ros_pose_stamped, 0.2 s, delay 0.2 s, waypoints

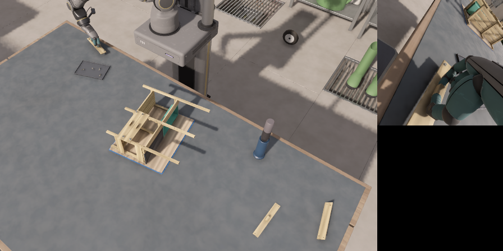R 239 -314 20, 1 0 -100, 30 95 0, 6, tips 14 26 90, 15 53 91, 5 38 53. Base. Camera 1060 824 1138, -49 -33 -81, -57 82 1
pose: {position: {x: 0.2388, y: -0.3144, z: 0.0198}, orientation: {x: 0.152, y: 0.988, z: 0.002, w: 0.003}}
gripper: {position: 0.0064}
thumb: {thumb_x: 0.0143, thumb_y: 0.0265, thumb_z: 0.0899}
index: {index_x: 0.0149, index_y: 0.0529, index_z: 0.0912}
middle: {middle_x: 0.0051, middle_y: 0.0380, middle_z: 0.0528}
base: {forward: 0.0000, left: 0.0000, turn_left: 0.000}

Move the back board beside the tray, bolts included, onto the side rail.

pose: {position: {x: 0.2588, y: -0.2931, z: 0.0402}, orientation: {x: 0.188, y: 0.982, z: 0.004, w: 0.001}}
gripper: {position: 0.0000}
thumb: {thumb_x: 0.0154, thumb_y: 0.0312, thumb_z: 0.0885}
index: {index_x: 0.0152, index_y: 0.0480, index_z: 0.0897}
middle: {middle_x: 0.0051, middle_y: 0.0382, middle_z: 0.0533}
base: {forward: 0.0003, left: -0.0002, turn_left: 0.000}
